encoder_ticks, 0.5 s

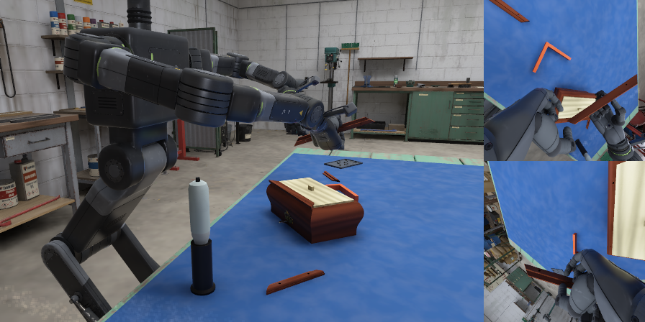R joints 78 14 -92 80 93 -21 151, 534 188 243, 17 97 15, 20 12 -97, 8, tips 17 30 107, 18 62 107, 6 45 63, -10 43 56, -22 42 51. L joints 99 85 -112 120 113 -36 112, 408 232 241, 25 -96 -15, -29 -22 93, 20, tips 17 -22 107, 17 -71 108, 6 -44 75, -10 -40 66, -22 -40 59. Torso joints 314. Base. Camera 639 -885 401, -35 91 -24, 93 36 -1
2936,2204,997,2957,3111,1811,3770,8,17,30,107,18,62,107,6,45,63,-10,43,56,-22,42,51,3169,3015,779,3418,3331,1636,3326,20,17,-22,107,17,-71,108,6,-44,75,-10,-40,66,-22,-40,59,314,0,0,2048

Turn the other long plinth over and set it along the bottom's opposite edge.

2934,2194,1002,2943,3123,1808,3765,0,18,38,104,20,55,104,6,45,63,-10,43,55,-21,42,52,3169,3015,780,3418,3332,1636,3324,20,17,-22,107,17,-71,108,6,-44,74,-10,-41,66,-21,-40,59,314,0,0,2048
